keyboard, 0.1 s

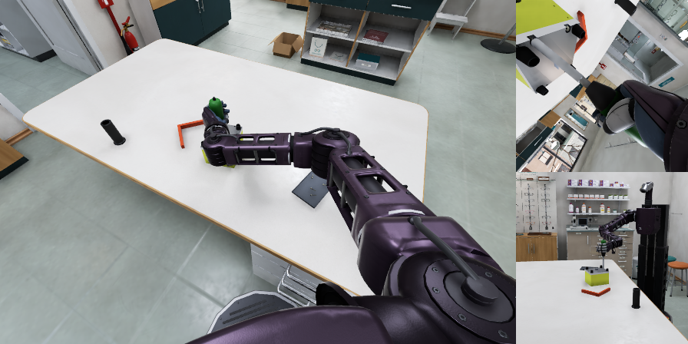R -104 424 538, 45 14 88, -89 9 44, 0, tips 12 37 100, 18 38 103, 5 28 99, -10 38 102, -24 40 91. Base. Head -18 54. Camera 1407, 0 81 59, 100 0 0

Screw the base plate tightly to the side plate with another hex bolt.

> d2 f1 w2 k1 j1
